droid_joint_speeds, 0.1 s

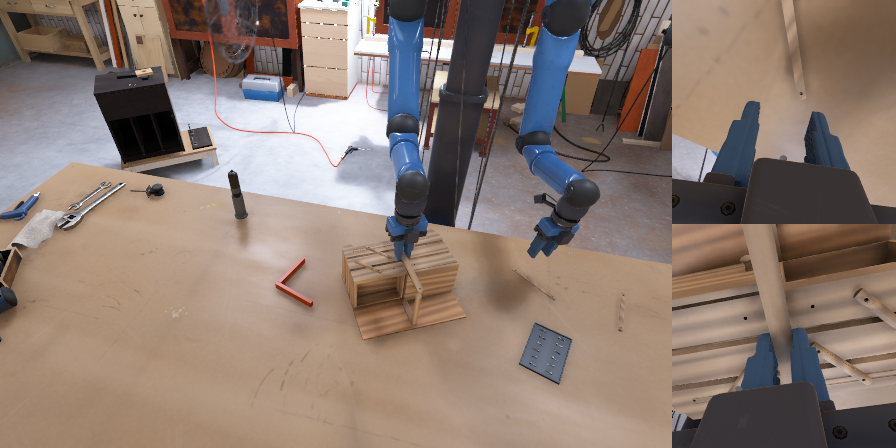R joints -12 33 68 0 -102 -17, 615 -100 160, 0 0 -100, 49 -87 0, 15. L joints 15 5 99 8 -108 17, 447 281 101, -2 -14 -99, 49 -86 12, 40. Torso joints 735. Base. Camera 1398 -59 948, -72 -21 -67, -27 96 -1

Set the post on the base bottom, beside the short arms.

[0.00, -0.03, -0.11, 0.00, 0.15, 0.01, 0.91, 0.00, 0.00, 0.00, 0.00, 0.00, 0.00, 0.58, 0.000, 0.000, 0.000, 0.00]
